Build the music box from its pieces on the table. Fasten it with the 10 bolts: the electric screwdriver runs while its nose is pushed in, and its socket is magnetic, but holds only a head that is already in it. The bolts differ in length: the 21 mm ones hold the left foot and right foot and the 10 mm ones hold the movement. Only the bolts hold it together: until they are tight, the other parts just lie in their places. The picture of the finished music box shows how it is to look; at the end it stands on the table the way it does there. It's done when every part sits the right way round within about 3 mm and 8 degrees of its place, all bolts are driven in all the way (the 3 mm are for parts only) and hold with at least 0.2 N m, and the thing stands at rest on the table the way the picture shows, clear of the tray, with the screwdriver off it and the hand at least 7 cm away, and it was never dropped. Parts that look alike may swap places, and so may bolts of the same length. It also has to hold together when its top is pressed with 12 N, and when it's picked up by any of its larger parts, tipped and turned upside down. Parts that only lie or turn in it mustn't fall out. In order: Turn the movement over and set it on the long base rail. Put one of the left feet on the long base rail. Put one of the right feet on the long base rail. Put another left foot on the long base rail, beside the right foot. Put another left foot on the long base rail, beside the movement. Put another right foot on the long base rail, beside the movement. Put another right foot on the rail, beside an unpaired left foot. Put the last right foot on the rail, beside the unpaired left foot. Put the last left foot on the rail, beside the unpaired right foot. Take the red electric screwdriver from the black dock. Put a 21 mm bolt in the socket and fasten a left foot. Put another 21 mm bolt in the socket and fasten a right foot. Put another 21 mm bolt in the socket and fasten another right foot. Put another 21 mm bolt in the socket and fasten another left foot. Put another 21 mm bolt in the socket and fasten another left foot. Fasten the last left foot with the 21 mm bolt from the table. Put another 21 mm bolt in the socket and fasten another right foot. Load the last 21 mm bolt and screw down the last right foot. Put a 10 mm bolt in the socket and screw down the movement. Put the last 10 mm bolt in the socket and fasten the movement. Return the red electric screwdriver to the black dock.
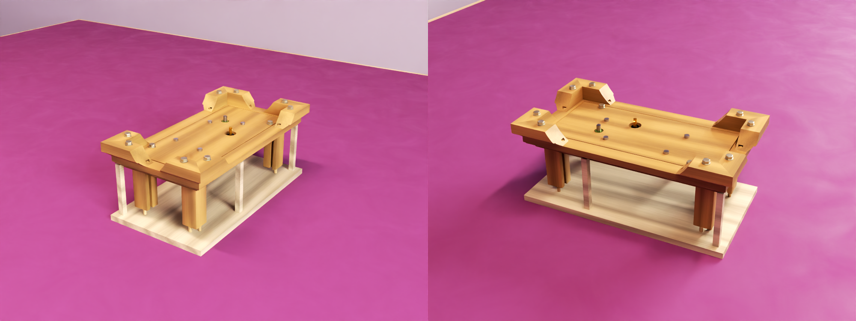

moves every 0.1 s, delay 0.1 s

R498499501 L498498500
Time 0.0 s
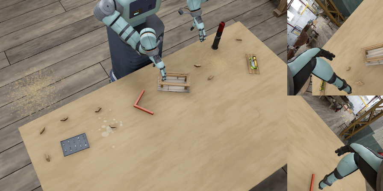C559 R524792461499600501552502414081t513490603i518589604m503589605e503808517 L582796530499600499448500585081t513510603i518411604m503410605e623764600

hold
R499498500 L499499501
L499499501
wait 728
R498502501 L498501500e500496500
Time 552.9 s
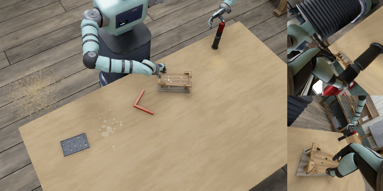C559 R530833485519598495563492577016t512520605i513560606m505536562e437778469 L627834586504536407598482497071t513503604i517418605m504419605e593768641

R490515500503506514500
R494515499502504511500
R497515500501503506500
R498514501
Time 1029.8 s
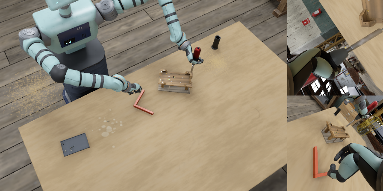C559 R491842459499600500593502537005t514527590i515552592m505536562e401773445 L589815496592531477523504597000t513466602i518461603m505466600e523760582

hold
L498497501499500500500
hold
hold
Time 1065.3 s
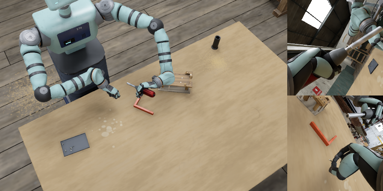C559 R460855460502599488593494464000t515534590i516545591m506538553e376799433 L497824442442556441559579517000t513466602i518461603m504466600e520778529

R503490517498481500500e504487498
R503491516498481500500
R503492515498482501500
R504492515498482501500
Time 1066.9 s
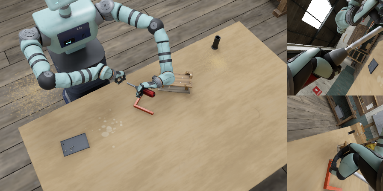C559 R472842477516597483572500569000t515534590i516545591m506538553e389773435 L497824442442556441559579516000t513466602i518461603m504466600e520778529

R507491492t501504498
R507492492
R506492493
R503495496e503500502
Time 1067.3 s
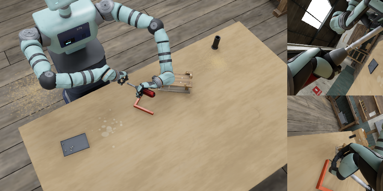C559 R476839474517597484566501575000t515534590i516545591m506538553e390774436 L497824442442556441559579517000t513466602i518461603m504467600e520778529

R500497500
hold
hold
hold
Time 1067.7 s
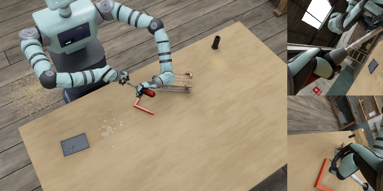C559 R477838473517597484566501575000t516534590i516544591m506538553e390773437 L497824442442556441559579517000t513466602i518461603m504467600e520778529

hold
hold
R498498501499499500500
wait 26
R499498500501500499500
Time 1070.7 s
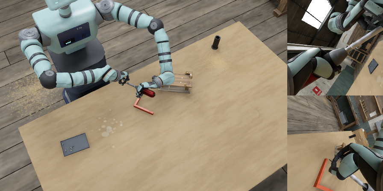C559 R477838472517597483565502576000t516534590i516544591m506538553e390773437 L497824442442556441559579517000t513466602i518461603m504467600e520778529

R499498500504498497500
R500497500506496495500
R500497500508494494500
R500496500509493493500
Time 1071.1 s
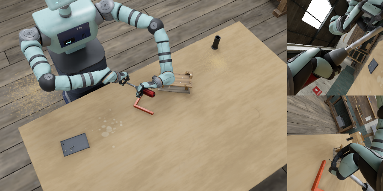C559 R478837472522597490562494578000t516534590i516544591m506538553e388778435 L497824442442556441559579517000t513466602i518461603m504467600e520778529

R500497500508495494500
R500498500506497496500
R499498501503498497500
hold
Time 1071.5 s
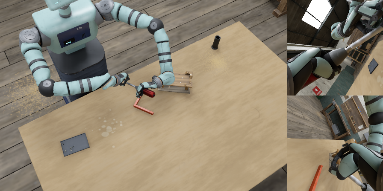C559 R479837472530595503555481581000t516534590i516544591m506538553e385788434 L497824442442556441559579517000t513466602i518461603m504467600e520778529

hold
hold
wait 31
R499498500
hold
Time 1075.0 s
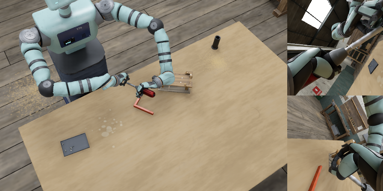C559 R479837473530595503555480581000t516534590i516544591m506538553e384789434 L497824442442556441559579517000t513466602i518461603m504467600e520778529

R500497500
R501496499
hold
R500497500
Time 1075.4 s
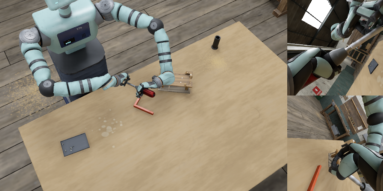C559 R480836472530595503555480581000t516534590i516544591m506538553e385789435 L497824442442556441559579517000t513466602i518461603m504467600e520778529

R500497499
R500497499
hold
hold
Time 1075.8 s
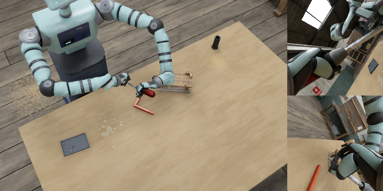C559 R480836472530595503555480581000t516534590i516544591m506538553e385789435 L497824442442556441559579516000t513466602i518461603m504467600e520778529

hold
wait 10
Ri501494496
hold
hold
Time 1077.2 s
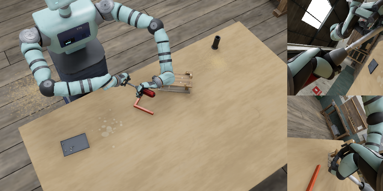C559 R480836472531595503555480581000t516534590i517544591m506538553e385789435 L497824442442556441559579517000t513466602i518461603m504467600e520778529

hold
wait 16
Rt499504498
hold
hold
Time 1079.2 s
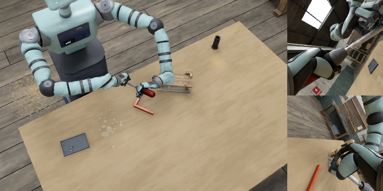C559 R480836472531595503555480581000t516534590i517544591m506538553e385789435 L497824442442556441559579517000t513466602i518461603m504467600e520778529

hold
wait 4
R498499501
R497499502
hold
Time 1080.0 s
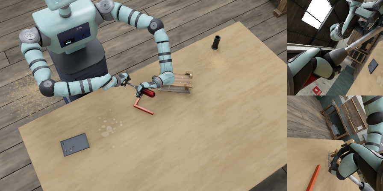C559 R480836472531595503555480581000t516534590i517544591m506538553e385789435 L497824442442556441559579516000t513466602i518461603m504467600e520778529

R499498500
R499498499
R499497499
R500497499t500504498
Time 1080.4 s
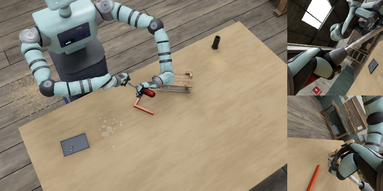C559 R480836471530595503555480581000t515534590i517544591m506538553e385789435 L497824442442556441559579517000t513466602i518461603m504467600e520778529

R501497499
hold
R499499501t500505497i500497499
Rt500506497
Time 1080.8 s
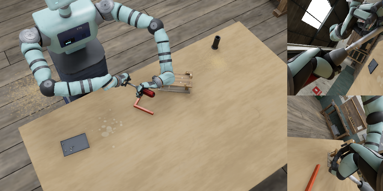C559 R481835471531595503555480581000t516534590i517543590m506538553e386789435 L497824442442556441560579516000t513466602i518461603m504467600e520778529

hold
hold
Ri500496498
hold
hold
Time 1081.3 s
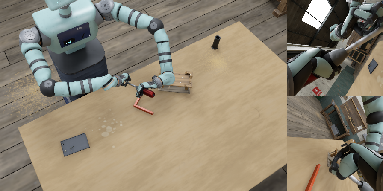C559 R481836471531595503555480581000t515535590i516543590m506538553e386789435 L497824442442556441560579516000t513466602i518461603m504467600e520778529

hold
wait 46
Rt500502498i500499499m500500502
Rt499496500i499505501m500499505
Rt500492501i499509502m500498507
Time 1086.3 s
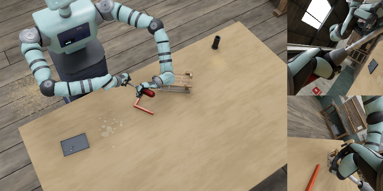C559 R481836471531595503555480581000t515535590i516543590m506538554e386789435 L497824442442556441560579516000t513466602i518461603m504467600e520778529

Rt500491502i499509502m500499507
Rt499493501
Rm500500503
Rt500499500
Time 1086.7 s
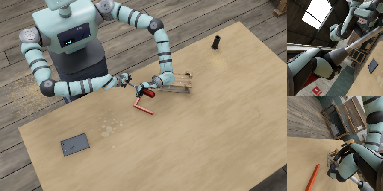C559 R481836471531595503555480581006t515526591i515552592m506536561e386789435 L497824442442556441559579516000t513466602i518461603m504467600e520778529

R497497500t500501500 L499497500
R495491500 L504494496
R493484500500501500500 L509490491500499499500
R493484501500505500500 L512487489501496496500
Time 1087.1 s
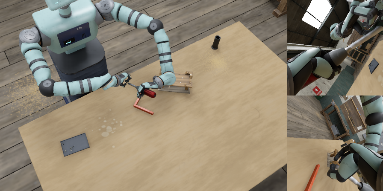C559 R480833471531595503555480581006t515526591i515553592m506536562e385788435 L498823441442556441559579517000t513466602i518461603m504467600e520778528

R495488502500510500500e496480495 L515486490501492493500
R497492502500514500500 L518485496501488490500i497519488
R498495501500517500500 L521485502502486489500
R498497502499518500500 L524484507502485488500
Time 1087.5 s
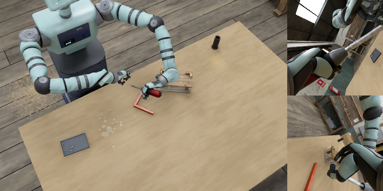C559 R479830471530595497569480570005t515527591i515553592m506536562e383779432 L507819437457563435565572526000t513466602i518461603m504467600e520774530

R497498502500517500500 L524485510502485488500e505477521
R497498503501517500500e505483505 L525485512502485488500
R497499503500518500500 L526486513502485488500
R499500501500518500500 L527488514502486488500
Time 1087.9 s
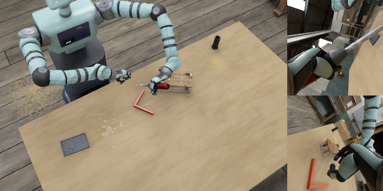C559 R478829471528595489585480550005t515527591i515553592m506536562e385765434 L520814441484569430568559543000t513466602i518461603m504467600e523763541

R500499500500518500500 L527487515502486488500
R500500501500518500500 L527488516502485489500
R499499501499518499500 L527488517502485489500
R499498501499516499500 L526488517503486489500e498489517
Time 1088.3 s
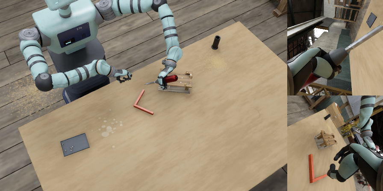C559 R479830471524595482595480525005t515527591i515553592m506536562e385774434 L534809447512571431565547560000t513466602i518461603m504467600e524758553

R499499501500513499500e508505504 L525490517503486488500
R499499501500507500500 L526491517502485488500
L526490518502485488500
L525493519502485489500
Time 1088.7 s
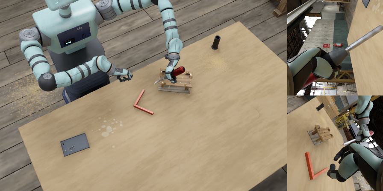C559 R479830471522595478597480510005t515527591i515553592m506536562e388776435 L548806455539569439557534575000t513466602i518461603m504467600e524754562

L525492517502486489500
L525494517502486489500
L524495517502485489500
L524496518502485488500
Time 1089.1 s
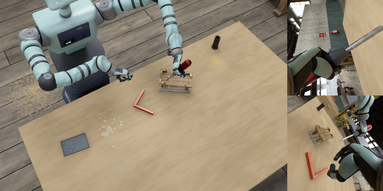C559 R479830471522595478597480510005t515527591i515553592m506536562e388776435 L561804463563561452544523587000t513466602i518461603m504467600e524757570

L524497517502485488500
L522498516502485489500
L521499514501485489500
L520501513501485488500
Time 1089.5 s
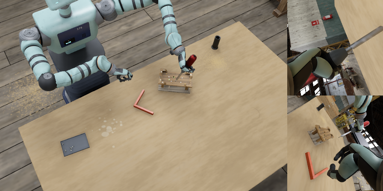C559 R479830471522595478597480510005t515527591i515553592m506536562e388776435 L573803471581550470526514595000t513466602i518461603m504467600e525762575

L519504513502485488500
L516507512502485489500
L513510510502486489500
L508513506502488490500
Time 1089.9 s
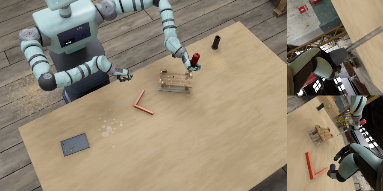C559 R479830471522595478597480510005t515527591i515553592m506536562e388776435 L582806478593535491506509599000t513466602i518461603m504467600e526767573

L503514502501490492500
L499515500500494496500
L497514500
L497507501
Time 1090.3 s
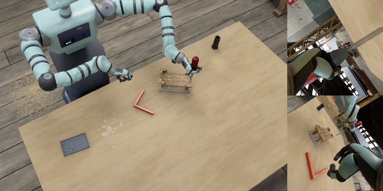C559 R479830471522595478597480510005t515527591i515553592m506536562e388776435 L585812479597526502495508600000t513466602i518461603m504467600e527773568

hold
hold
L498498500
hold
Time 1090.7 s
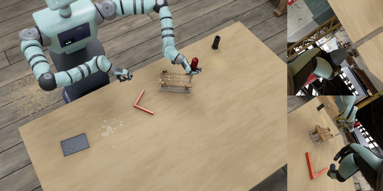C559 R479830471522595478597480510005t515527591i515553592m506536562e388776435 L584814479597525503495508600000t513466602i518461603m504467600e527774568

hold
hold
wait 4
L498497500500500501500
hold
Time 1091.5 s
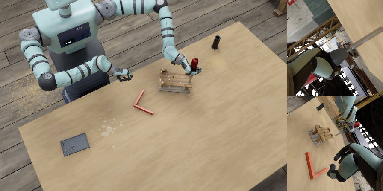C559 R479830471522595478597480510005t515527591i515553592m506536562e388776435 L584814479597526502495508600000t513466602i518461603m504467600e527774568

hold
hold
hold
hold
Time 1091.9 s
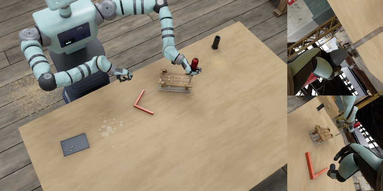C559 R479830471522595478597480510005t515527591i515553592m506536562e388776435 L584814479597526502495508600000t513466602i518461603m504467600e527774568

hold
hold
hold
hold
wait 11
